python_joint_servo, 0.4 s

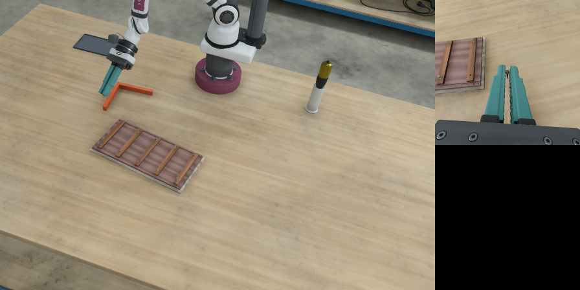R joints 66 39 133 104 59 2, 310 -291 850, 80 -15 -58, -28 -95 -14, 6. Camera 1196 291 1781, -65 -14 -75, -31 95 9
arm.servo_j([1.153, 0.686, 2.323, 1.812, 1.033, 0.036])
arm.gripper.move(0.006)

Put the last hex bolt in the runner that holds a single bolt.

arm.servo_j([0.883, 1.003, 2.464, 2.022, 1.760, -0.635])
arm.gripper.move(0.000)
